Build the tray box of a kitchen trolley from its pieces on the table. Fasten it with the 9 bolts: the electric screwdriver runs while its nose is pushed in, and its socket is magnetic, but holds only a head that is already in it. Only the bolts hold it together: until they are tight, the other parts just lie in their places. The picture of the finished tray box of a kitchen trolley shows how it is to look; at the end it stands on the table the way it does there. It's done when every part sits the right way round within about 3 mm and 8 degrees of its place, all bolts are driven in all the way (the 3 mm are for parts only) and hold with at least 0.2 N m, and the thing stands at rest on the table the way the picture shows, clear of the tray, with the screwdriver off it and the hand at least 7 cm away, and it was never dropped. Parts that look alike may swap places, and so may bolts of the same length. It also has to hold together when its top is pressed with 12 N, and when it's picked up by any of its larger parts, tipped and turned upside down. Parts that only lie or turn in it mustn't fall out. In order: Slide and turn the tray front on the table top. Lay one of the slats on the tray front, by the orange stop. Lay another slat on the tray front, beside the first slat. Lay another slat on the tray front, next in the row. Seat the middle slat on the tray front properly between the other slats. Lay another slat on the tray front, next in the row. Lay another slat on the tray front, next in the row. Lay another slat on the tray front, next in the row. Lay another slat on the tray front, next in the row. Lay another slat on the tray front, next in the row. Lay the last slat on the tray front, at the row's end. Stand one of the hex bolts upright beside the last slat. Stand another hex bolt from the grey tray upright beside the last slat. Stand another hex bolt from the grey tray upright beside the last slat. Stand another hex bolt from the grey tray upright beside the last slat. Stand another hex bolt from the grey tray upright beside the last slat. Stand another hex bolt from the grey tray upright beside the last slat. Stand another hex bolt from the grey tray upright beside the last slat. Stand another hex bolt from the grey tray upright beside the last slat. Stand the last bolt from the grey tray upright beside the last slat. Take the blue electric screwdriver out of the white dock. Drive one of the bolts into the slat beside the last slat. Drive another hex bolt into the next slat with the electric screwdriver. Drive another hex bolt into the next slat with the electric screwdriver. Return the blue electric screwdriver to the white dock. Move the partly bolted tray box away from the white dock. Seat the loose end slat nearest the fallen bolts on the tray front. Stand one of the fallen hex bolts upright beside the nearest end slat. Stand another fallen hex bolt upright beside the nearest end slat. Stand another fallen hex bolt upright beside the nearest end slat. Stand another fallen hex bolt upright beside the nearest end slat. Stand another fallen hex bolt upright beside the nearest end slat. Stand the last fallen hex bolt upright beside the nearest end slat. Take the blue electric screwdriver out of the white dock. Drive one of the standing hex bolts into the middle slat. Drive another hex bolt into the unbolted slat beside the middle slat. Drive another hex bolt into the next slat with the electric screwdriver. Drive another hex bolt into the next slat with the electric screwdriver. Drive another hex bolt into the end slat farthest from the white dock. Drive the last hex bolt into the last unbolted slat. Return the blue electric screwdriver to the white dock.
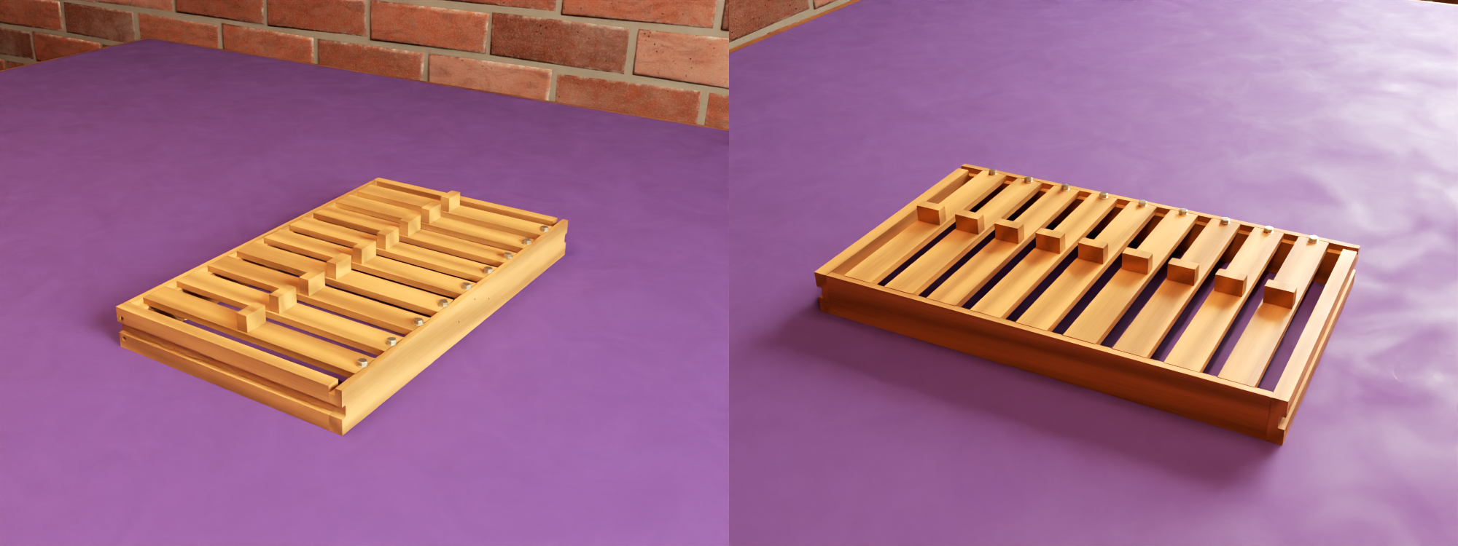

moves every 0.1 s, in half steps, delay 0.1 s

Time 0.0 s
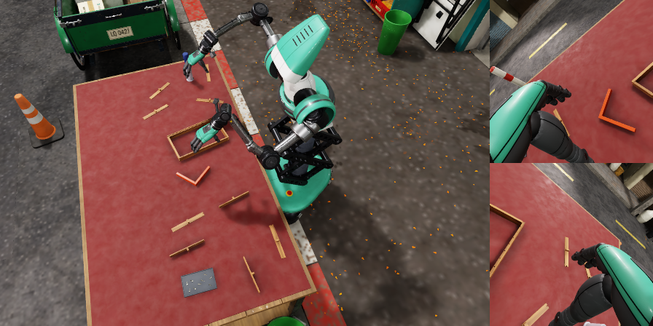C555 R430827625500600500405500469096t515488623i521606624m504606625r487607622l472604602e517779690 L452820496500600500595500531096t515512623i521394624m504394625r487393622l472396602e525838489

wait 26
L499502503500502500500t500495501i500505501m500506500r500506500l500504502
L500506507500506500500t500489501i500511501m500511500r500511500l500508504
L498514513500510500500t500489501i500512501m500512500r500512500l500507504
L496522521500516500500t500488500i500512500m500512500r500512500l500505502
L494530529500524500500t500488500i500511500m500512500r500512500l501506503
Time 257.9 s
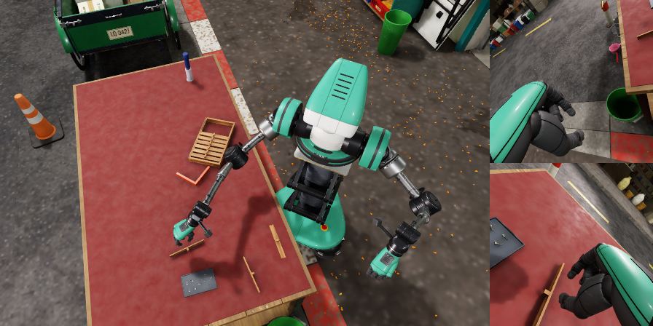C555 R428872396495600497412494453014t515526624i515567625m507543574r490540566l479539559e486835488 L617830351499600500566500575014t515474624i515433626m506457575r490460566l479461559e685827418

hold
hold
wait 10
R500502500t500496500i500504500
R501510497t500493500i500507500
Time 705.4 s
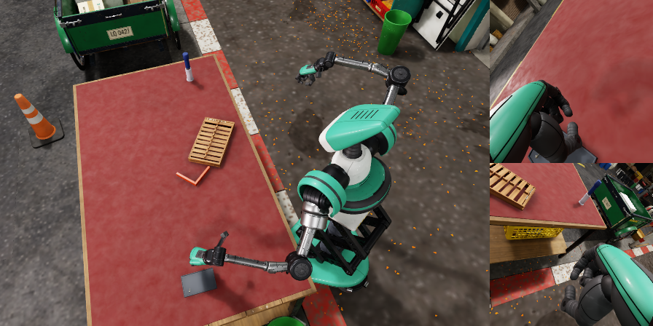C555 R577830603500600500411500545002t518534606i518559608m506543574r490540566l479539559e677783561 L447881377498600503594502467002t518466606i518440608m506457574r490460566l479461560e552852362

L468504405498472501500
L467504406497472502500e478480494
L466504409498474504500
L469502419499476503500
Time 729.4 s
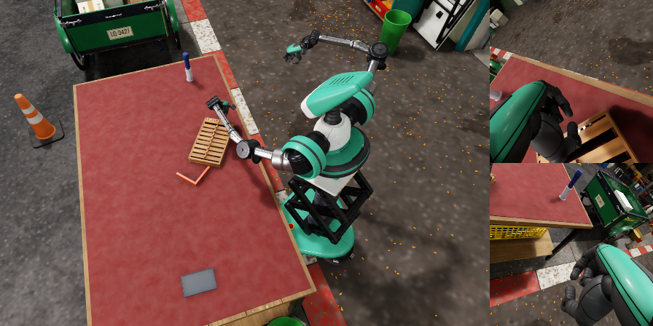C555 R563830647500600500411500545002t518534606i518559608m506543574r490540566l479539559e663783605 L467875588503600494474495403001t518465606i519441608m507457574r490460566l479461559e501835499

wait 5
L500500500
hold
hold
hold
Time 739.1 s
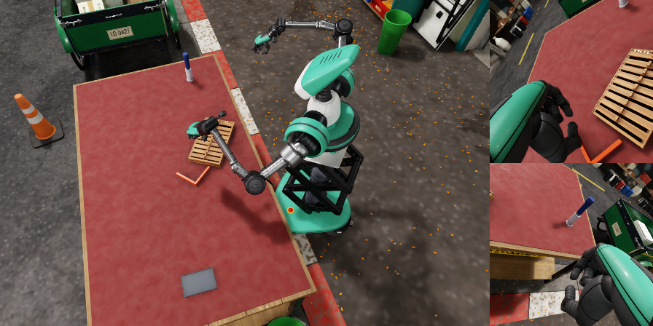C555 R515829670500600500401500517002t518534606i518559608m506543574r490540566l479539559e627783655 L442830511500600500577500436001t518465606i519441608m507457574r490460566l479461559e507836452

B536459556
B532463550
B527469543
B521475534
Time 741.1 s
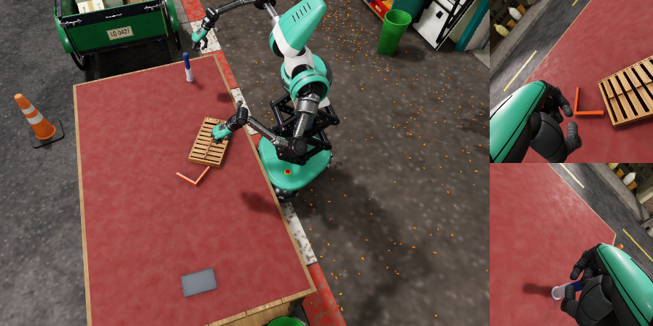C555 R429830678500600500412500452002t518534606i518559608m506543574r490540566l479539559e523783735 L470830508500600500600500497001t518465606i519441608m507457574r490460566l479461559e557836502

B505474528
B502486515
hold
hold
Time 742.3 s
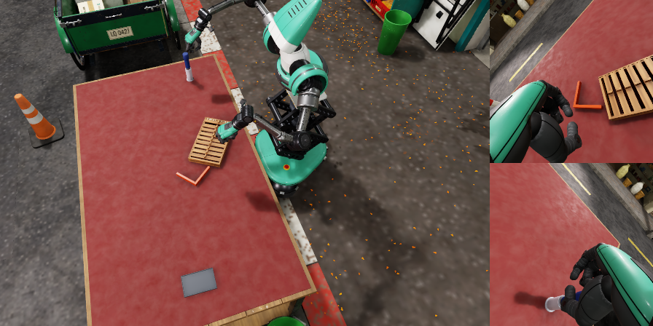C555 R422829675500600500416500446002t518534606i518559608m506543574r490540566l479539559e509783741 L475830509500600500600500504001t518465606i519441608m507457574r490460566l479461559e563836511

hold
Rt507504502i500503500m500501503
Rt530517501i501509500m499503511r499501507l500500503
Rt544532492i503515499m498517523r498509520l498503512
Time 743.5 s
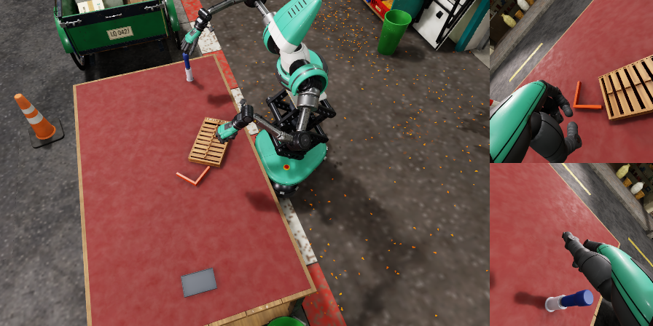C555 R422830676500600500416500446000t565595580i523580605m504584611r487577606l468568591e509783741 L475830509500600500600500504001t518465606i519441608m507457574r490460566l479461559e563836511

R499502510490504499500
R498506520485506497500
R494510526477508497500
R495514531472510495500
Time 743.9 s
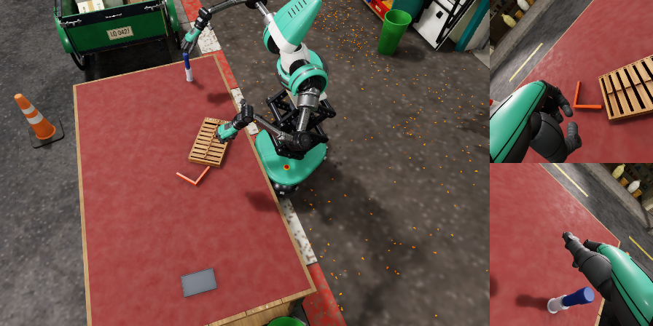C555 R421830678501600491414496449000t565596580i523580605m504584611r487578606l468569591e510786743 L475830509500600500600500504001t518465606i519441608m507457574r490460566l479461559e563836511

R495514535468510493500
R494514538466512494500
R494514538467512496500
R493514536467512496500
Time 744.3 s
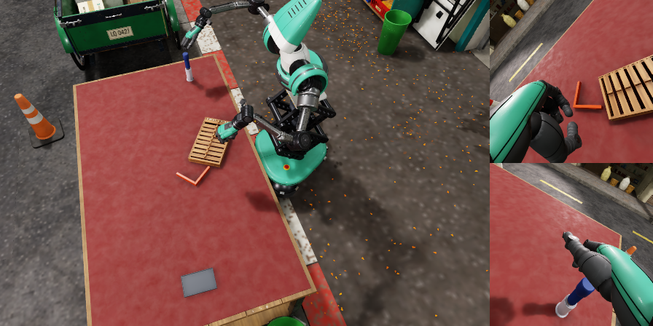C555 R420833685503594467410489458000t565596580i523580605m504584611r487578606l468569591e514799748 L475830509500600500600500504001t518465606i519441608m507457574r490460566l479461559e563836511

R495514535466512494500
R495516535466512494500
R495516535466512494500
R495516535469512495500
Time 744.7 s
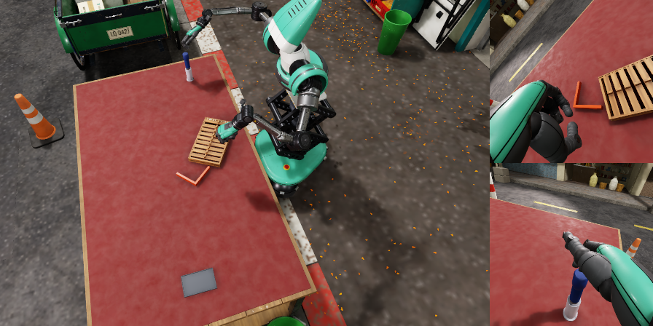C555 R418836692503583444406483470000t565596580i523580605m504584611r487578606l468569591e519812750 L475830509500600500600500504001t518465606i519441608m507457574r490460566l479461559e563836511

R495516535469512495500
R496516533466510494500e514540496
R496518533466510494500
R495518535467512496500
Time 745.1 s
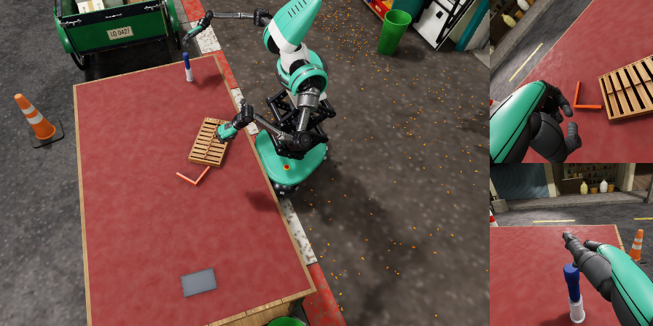C555 R417839699501567426403482482000t565596580i523580605m504584611r487578606l468569591e522823749 L475830509500600500600500504001t518465606i519441608m507457574r490460566l479461559e563836511

R495516535466512494500
R495518535466512494500
R494518534466512494500
R496518533466512494500
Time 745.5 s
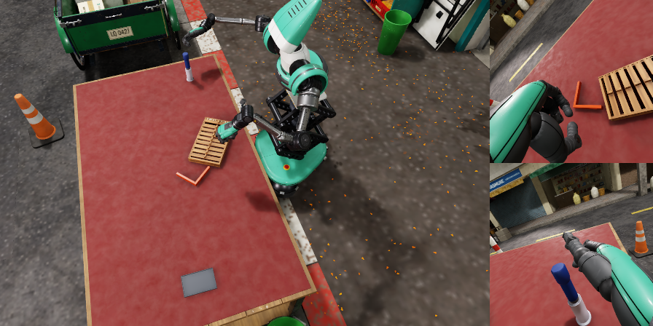C555 R416843707495544410401484497000t565596580i523580605m504584611r487578606l468569591e525835746 L475830509500600500600500504001t518465606i519441608m507457574r490460566l479461559e563836511

R496518533467512496500e508534486
R496518533469512495500
R497518532468512493500
R497518532466512494500
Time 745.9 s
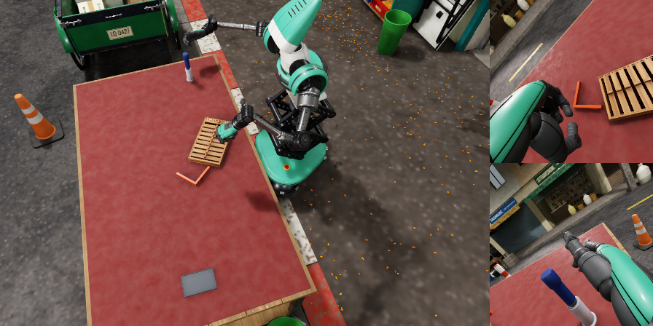C555 R414845713489524404401488508000t565596580i523580605m504584611r487578606l468569591e526840744 L475830509500600500600500504001t518465606i519441608m507457574r490460566l479461559e563836511

R496518530467512496500e501542474
R496514525472510495500
R497512523477508497500e499530478
R497508515485506497500
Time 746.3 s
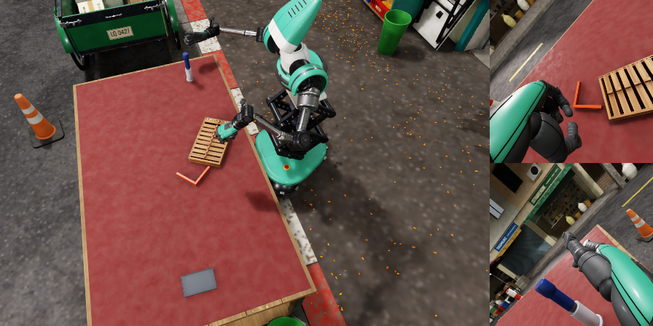C555 R413848719482503402402495518000t565596580i523580605m504584611r487578606l468569591e527848739 L475830509500600500600500504001t518465606i519441608m507457574r490460566l479461559e563836511

R500506507490504499500
R499500503
hold
hold
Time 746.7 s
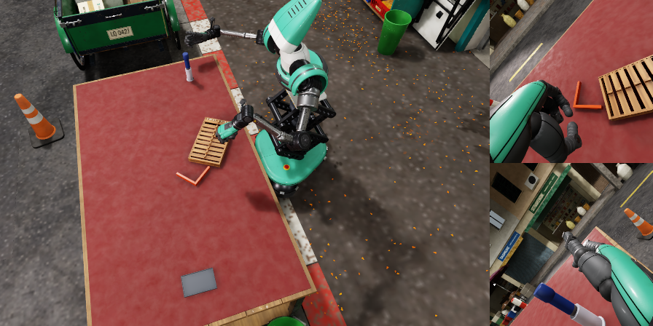C555 R413849720479497402402496521000t565596580i523580605m504584611r487578606l468569591e527851737 L475830509500600500600500504001t518465606i519441608m507457574r490460566l479461559e563836511

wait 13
R497500495
R489498485
R481496472
R473496458499500498500
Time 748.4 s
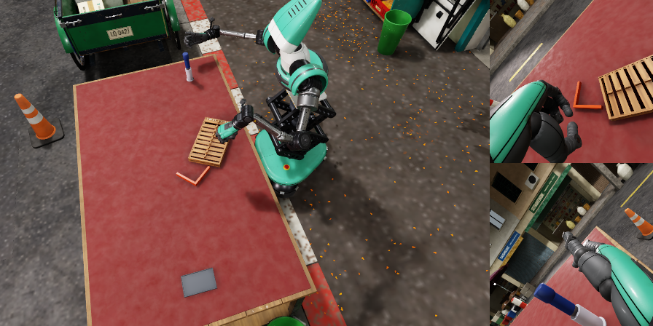C555 R412849719479497402402496521000t565596580i523580605m504584611r487578606l468569591e526851736 L475830509500600500600500504001t518465606i519441608m507457574r490460566l479461559e563836511

R466498446
R460498438
R458498434
R458496434
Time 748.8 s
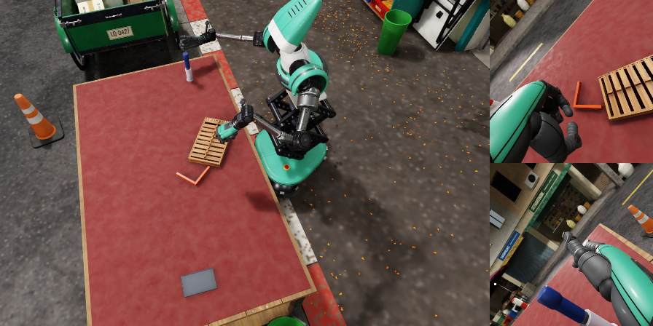C555 R405848708480496402402497520000t565596580i523580605m504584611r487578606l468569591e521852733 L475830509500600500600500504001t518465606i519441608m507457574r490460566l479461559e563836511

R460496435
R464498438e471500482
R477500444
R492500449
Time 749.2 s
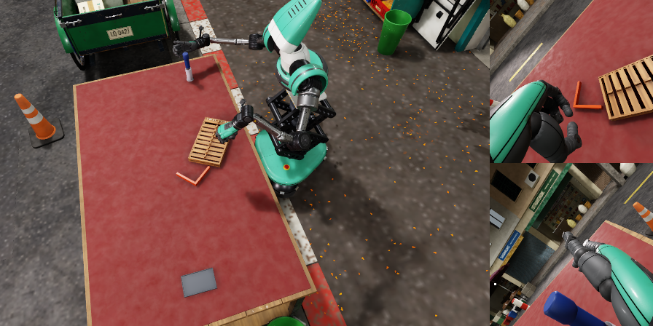C555 R396848693480496402402497520000t565596580i523580605m504584611r487578606l468569591e513853728 L475830509500600500600500504001t518465606i519441608m507457574r490460566l479461559e563836511

R512500456
R527498463
R531498470
R532498475
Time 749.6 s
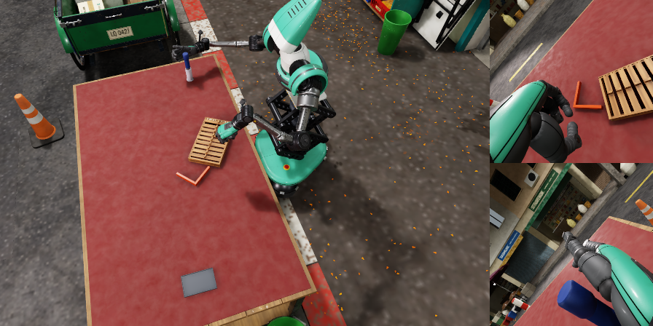C555 R398848684479496402402497521000t565596580i523580605m504584611r487578606l468569591e516855728 L475830509500600500600500504001t518465606i519441608m507457574r490460566l479461559e563836511

R526500478
R521500481
R517498486
R515498489
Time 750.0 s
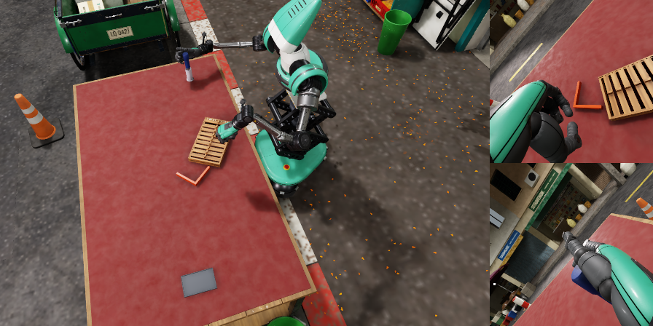C555 R403848679479497402402497521000t565596580i523580605m504584611r487578606l468569591e521856730 L475830509500600500600500504001t518465606i519441608m507457574r490460566l479461559e563836511

R510500494
R507500496
R502500496
hold
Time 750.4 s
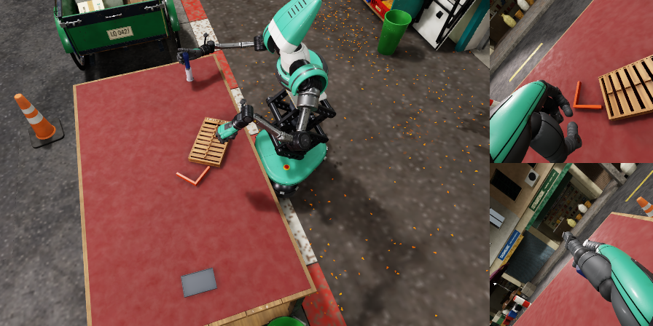C555 R406848677479496402402497521000t565596580i523580605m504584611r487578606l468569591e523857730 L475830509500600500600500504001t518465606i519441608m507457574r490460566l479461559e563836511

hold
hold
hold
Ri500489493m500487493r500488493
Ri500488493m500486492r500487492
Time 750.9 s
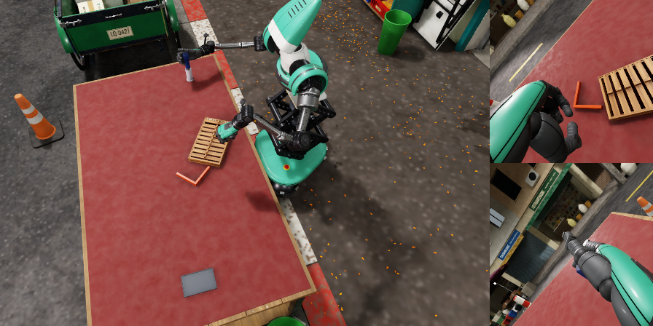C555 R406848677479497402402497521000t565596580i523579605m504583611r487577606l468569591e523857730 L475830509500600500600500504001t518465606i519441608m507457574r490460566l479461559e563836511

Ri500488492m500486492r500488491
Ri500490491m500488490r501490490
Ri500491491m501490490r501491490
Ri500492490m501492489r500492489
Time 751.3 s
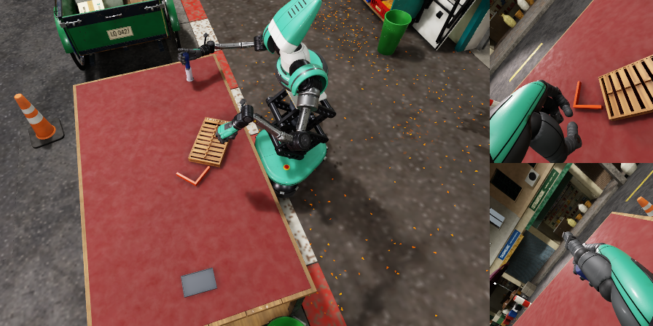C555 R406848677479497402402497521000t565596580i523563593m504564597r488560592l468569591e523857730 L475830509500600500600500504001t518465606i519441608m507457574r490460566l479461559e563836511

Ri500502502m500493489r500493489
Rm500493489r500494489
Ri499499499m500497496r500500499l501495496
Ri500498498r500499499
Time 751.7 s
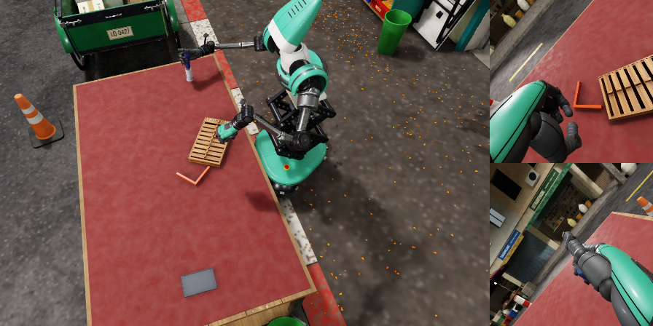C555 R406848676479496402402497521000t565595580i523562592m505555586r488551581l468569591e523857730 L475830509500600500600500504001t518465606i519441608m507457574r490460566l479461559e563836511

Ri500498498m500499498l501496497
Ri500498497l500496498
Rr500499497l500496498
Ri500497497m500498497r500499497l500496498
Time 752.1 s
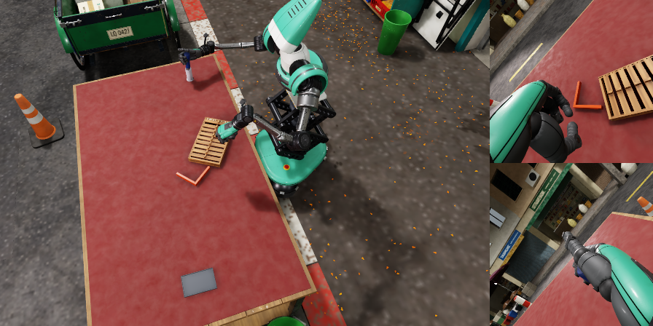C555 R406848677479496402402497521000t565595580i522558588m505554586r488552582l469562586e523857730 L475830509500600500600500504001t518465606i519441608m507457574r490460566l479461559e563836511

Ri500498497l501497498
Ri500498497r500499497
R503498501i500498497m500498497
R503496501r500499497l500499499
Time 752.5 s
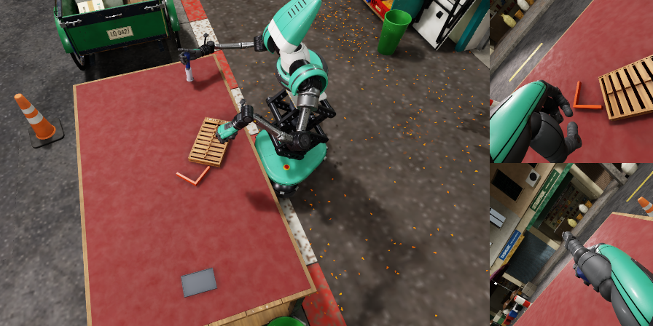C555 R406848677480496402402497521000t565595580i522556586m505553586r488551582l470559584e523857730 L475830509500600500600500504001t518465606i519441608m507457574r490460566l479461559e563836511

R501492502m500499496
R501486502i500498497m500499496r500499497
R502476499m500499496l500499499
R500468500r500499497e495472524
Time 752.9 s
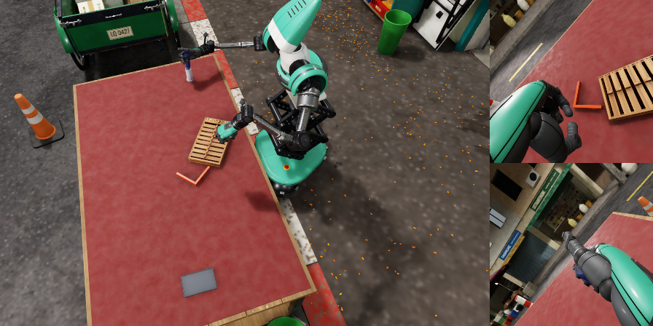C555 R406846677480496402402497520000t565595580i522555586m505552585r488549581l470559583e523857730 L475830509500600500600500504001t518465606i519441608m507457574r490460566l479461559e563836511

R496462498502500496500i500498497m500499496l500499499
R494458497502500492500r500499497
R491450496502500492500m500499496l500499499
R491444496501500495500m500499496r500499497
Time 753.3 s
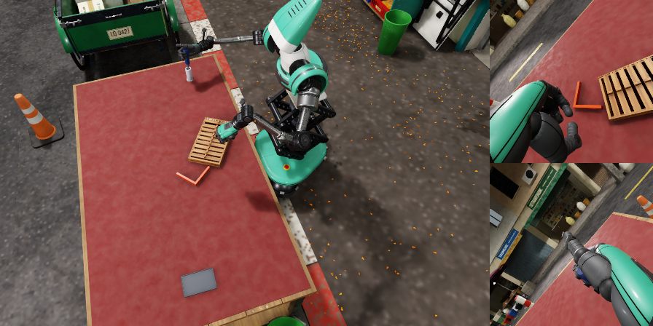C555 R405838676480497402402501520000t565595580i522554585m505551584r488548580l470558582e521849736 L475830509500600500600500504001t518465606i519441608m507457574r490460566l479461559e563836511

R494438497502500496500i500498497m500499496l500499499
R496436500m500499496
R498438501r500499497l500499499
R500446500m500499496
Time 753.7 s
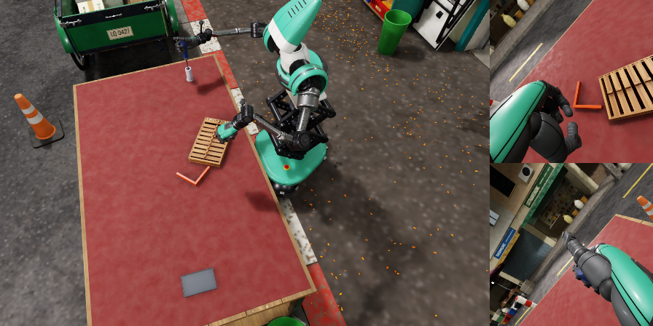C555 R403825676480498402402503520000t565595580i522553585m505550584r488547579l470557582e517839741 L475830509500600500600500504001t518465606i519441608m507457574r490460566l479461559e563836511

R500458500
R500470500r500499497l500499499
R500484500m500499496
Ri500499496
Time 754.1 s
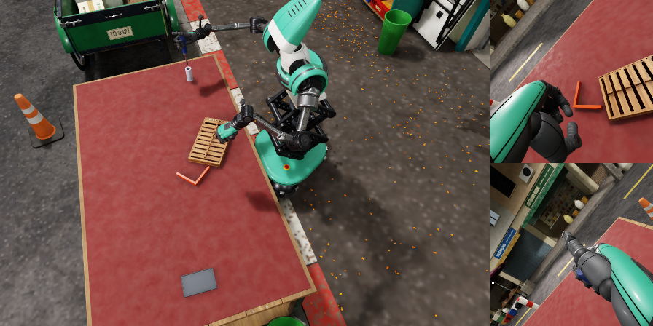C555 R403818675480498402402503520000t566595580i522553585m505549584r488546579l470556581e516832744 L475830509500600500600500504001t518465606i519441608m507457574r490460566l479461559e563836511

R503498501500500500500r500499497
Rl500499499
Ri500499497m500499495
Rr500499497
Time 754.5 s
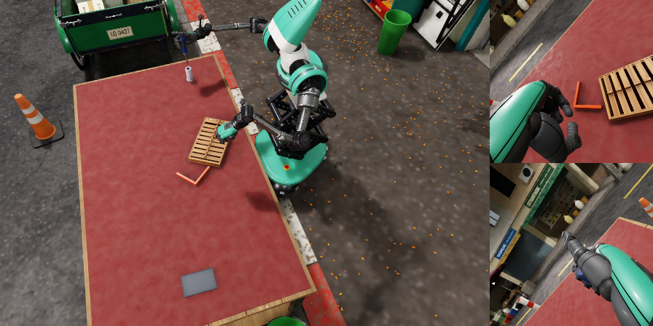C555 R403818676480498402402503520000t566595580i522552585m505548584r488546579l470556581e516832744 L475830509500600500600500504001t518465606i519441608m507457574r490460566l479461559e563836511

R500498500
Ri500499496l501499499
Rr500499497
hold
